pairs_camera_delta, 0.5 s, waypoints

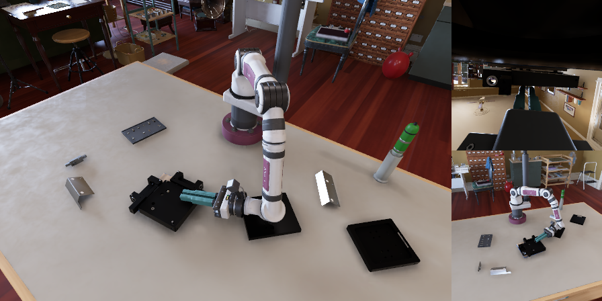R -114 128 739, -95 -10 30, -29 64 -71, 6. Camera 652, 1 -73 -68

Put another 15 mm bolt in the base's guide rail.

position x=-2 y=+4 z=+3 rotation rx=+0.4 ry=-0.4 rz=+0.5 grip=-6
